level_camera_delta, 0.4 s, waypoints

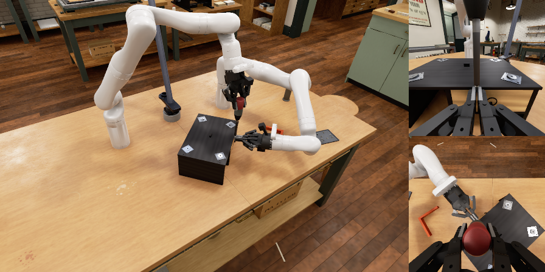R 158 607 895, 21 93 -31, -84 1 -54, 36. L 181 798 889, -95 12 28, 28 0 96, 2. Camera 932, 1 66 75, 100 -2 0

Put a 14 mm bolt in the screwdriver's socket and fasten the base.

R500508500500500500490 L500499500500500500498
